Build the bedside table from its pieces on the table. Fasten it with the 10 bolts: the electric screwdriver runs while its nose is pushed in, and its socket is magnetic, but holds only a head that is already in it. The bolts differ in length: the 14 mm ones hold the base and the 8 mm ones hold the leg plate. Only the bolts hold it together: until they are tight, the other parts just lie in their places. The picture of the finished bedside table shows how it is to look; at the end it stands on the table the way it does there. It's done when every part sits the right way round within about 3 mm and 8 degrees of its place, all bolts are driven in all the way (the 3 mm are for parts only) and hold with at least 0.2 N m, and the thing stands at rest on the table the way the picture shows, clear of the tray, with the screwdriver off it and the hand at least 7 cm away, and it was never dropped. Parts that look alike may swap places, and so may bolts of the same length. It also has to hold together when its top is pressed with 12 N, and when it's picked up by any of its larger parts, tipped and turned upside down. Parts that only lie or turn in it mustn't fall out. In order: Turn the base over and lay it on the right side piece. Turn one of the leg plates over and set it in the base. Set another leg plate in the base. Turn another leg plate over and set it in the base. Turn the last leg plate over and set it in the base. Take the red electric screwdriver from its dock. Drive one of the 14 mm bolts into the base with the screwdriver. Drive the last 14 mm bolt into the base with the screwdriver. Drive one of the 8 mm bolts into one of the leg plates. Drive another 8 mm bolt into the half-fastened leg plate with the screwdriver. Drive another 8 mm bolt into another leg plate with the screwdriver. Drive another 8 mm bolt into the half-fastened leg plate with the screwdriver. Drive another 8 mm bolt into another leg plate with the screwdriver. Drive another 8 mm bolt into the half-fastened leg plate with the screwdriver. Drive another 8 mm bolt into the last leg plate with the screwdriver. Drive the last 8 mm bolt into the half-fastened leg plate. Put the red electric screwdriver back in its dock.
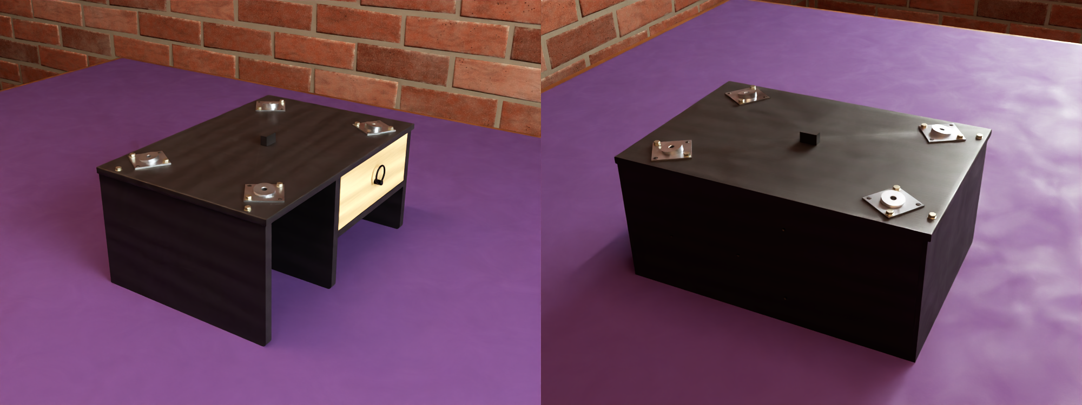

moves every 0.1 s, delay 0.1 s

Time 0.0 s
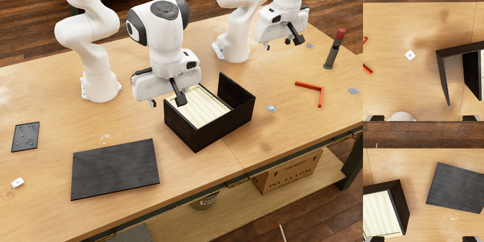C546 R489665432500600500409500458080e419587526 L585664505501600500409501458080e567585620

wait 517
R500501501
R498504502500498500500
R497508504500494500500
R494515508500490500500
R493521512500487500500
R491527514500483500500
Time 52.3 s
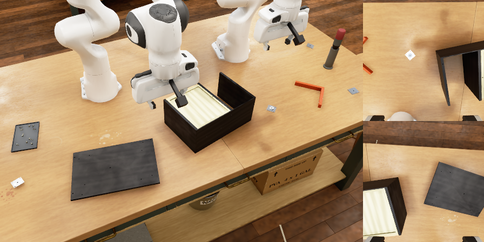C546 R487670435500600500414500448080e418586528 L585664505501600500409501458080e567585620

R490531516500481500460
R489533517500481500460
R489532518500481500460
R488531517500481500460
R488531516500481500460
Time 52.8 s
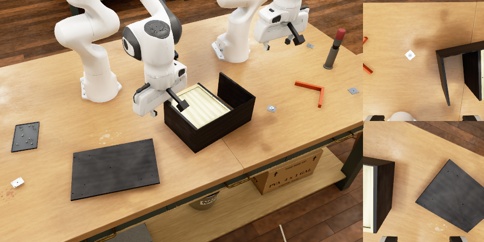C546 R482686443500600500437500422039e417586530 L585664505501600500409501458080e567585620

R488532515500481500469
R489532516500481500500
R489532517500481500500
R489531517500481500500
R489531516500481500500
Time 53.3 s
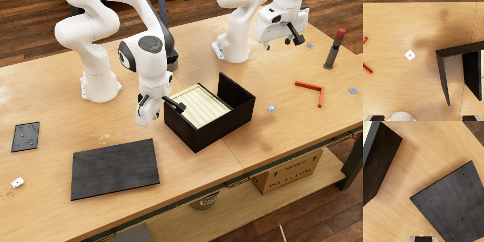C546 R477701450500600500465500406000e417586530 L585664505501600500409501458080e567585620

R489531516500481500500
R488532516500481500500
R488532516500481500500
R489532517500481499500
R489532518500481500500
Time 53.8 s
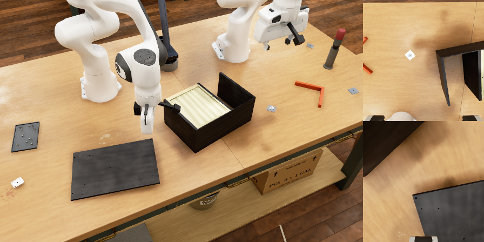C546 R470719460499600500503500400000e421587525 L585664505501600500409501458080e567585620

R488532517500481500500
R488531516500482500500
R489528514500484500500
R492522512500487500500
R495515506500492500500
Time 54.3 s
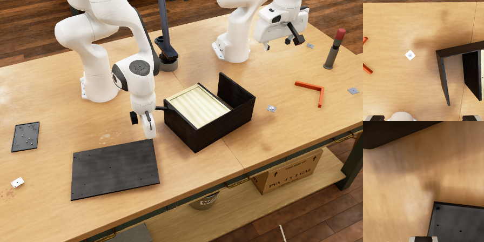C546 R465735468499600500535500406000e426591517 L585664505501600500409501458080e567585620

R498511502
R499513501500499500500
R499517502500499500500
R499520501500498500500
R500518498
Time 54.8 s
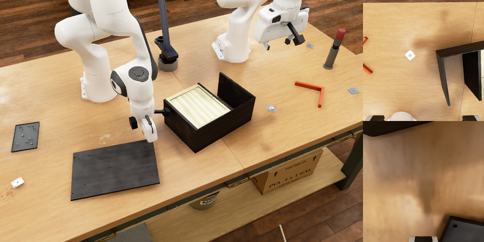C546 R464741469499600500541500409000e429594511 L585664505501600500409501458080e567585620

R502512492
R504505488
R507502487
R509500489
R508500490
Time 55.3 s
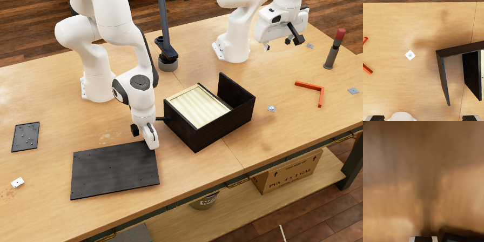C546 R466747465499600500542500409000e434598504 L585664505501600500409501458080e567585620

R507499491
R506499492
R506499493
R505500494
R506500494
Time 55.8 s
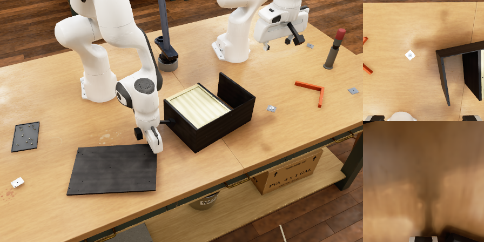C546 R469747460499600500542500409000e434599503 L585664505501600500409501458080e567585620

R506500495
R506498496
R505492500
R504486504
R503482507
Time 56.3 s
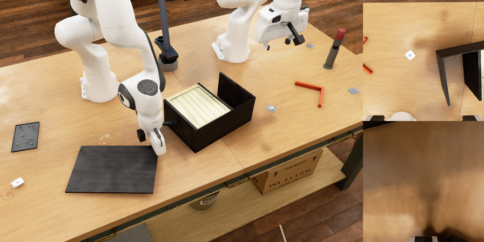C546 R472744459500600500542500409000e434598505 L585664505501600500409501458080e567585620

R501483508
R500487506
R500492504
hold
hold
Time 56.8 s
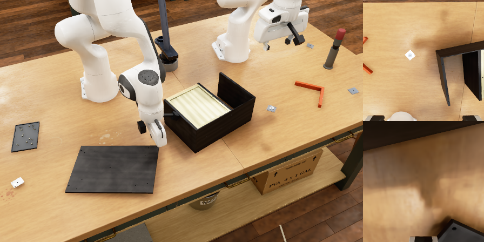C546 R472738462500600500542500409000e430594511 L585664505501600500409501458080e567585620

hold
hold
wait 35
R500499500500499500500
R500499498500497502500
R501498494501494504500
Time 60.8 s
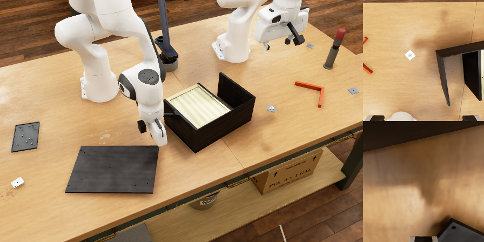C546 R472738462499600500544500410000e430594511 L585664505501600500409501458080e567585620

R503498491501491506500
R503496487501489508540
R503496485502486510540
R504495483503485511540
R504495483503485511540
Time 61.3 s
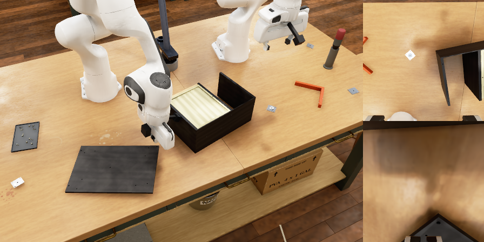C546 R474736456485599501559510420014e432595510 L585664505501600500409501458080e567585620

R505494482503485511540
R505494482504485511540
R505495482505485511531
R504495482506485511500
R504494482506485511500
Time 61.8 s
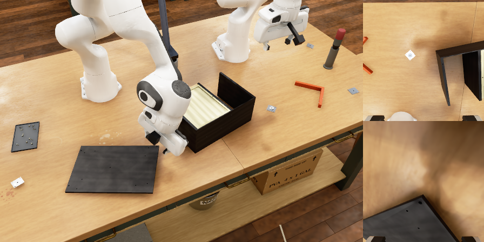C546 R476733447466594502575529441080e437599506 L585664505501600500409501458080e567585620

R505494482506486511500
R506495483507486511500
R505496484508487511500
R504495483508487511500
R504495482509487511500
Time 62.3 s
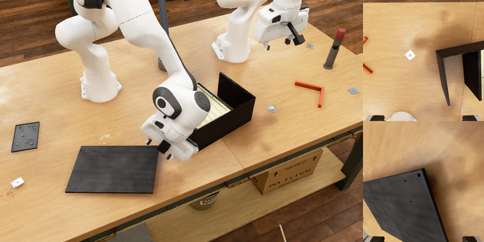C546 R479730437445584503579553469080e444607499 L585664505501600500409501458080e567585620

R505495482510487511500
R504497483510488510500
R499501486508490509500
R491509490506493507500
R488513495503496504500e506508497
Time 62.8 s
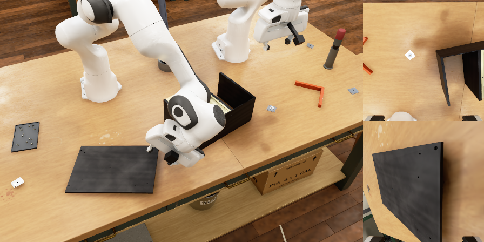C546 R479729429432573504573568493080e449614494 L585664505501600500409501458080e567585620

R490510499
R495505501500499500500
hold
hold
hold
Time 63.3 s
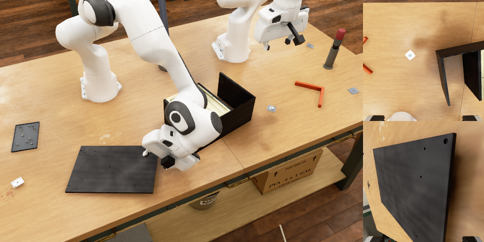C546 R476733429431572504572569496080e450617493 L585664505501600500409501458080e567585620

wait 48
R499501500
R492507500
R480516500
R476519501
R485512501
hold
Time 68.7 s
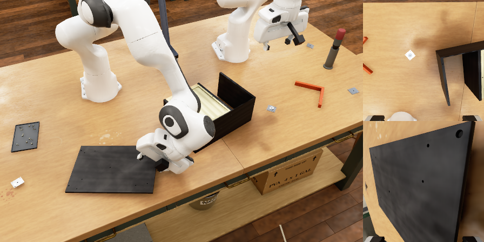C546 R469739429430572504572570496080e449617492 L585664505501600500409501458080e567585620

hold
R500500500
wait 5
R500499500
R499497500
R498495500500500501500
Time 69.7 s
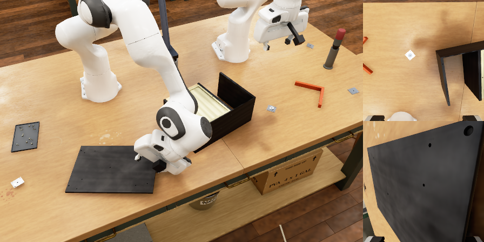C546 R468739429431572504572570496080e449617492 L585664505501600500409501458080e567585620

R496493500500500502500
R495489501500500504500
R494484500500500505500
R495480500500500507500
R495477500501500508500
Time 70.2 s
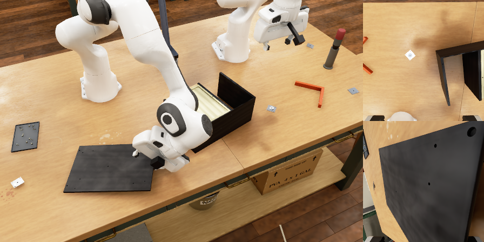C546 R466732429425567504566575496080e449615494 L585664505501600500409501458080e567585620

R495476501501500509500
R494475500501500510500
R493475500500500510500
R493475500500500509500
R493478501500500509500
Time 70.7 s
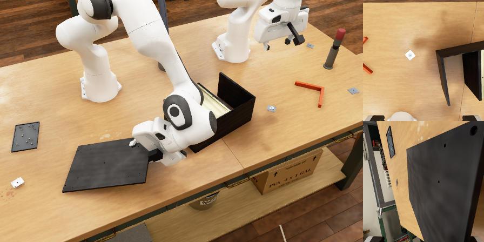C546 R463719429416554504554584497080e449612497 L585664505501600500409501458080e568585620

R494483501501501507500
R496489501501500505500
R498493500500500503500
hold
hold
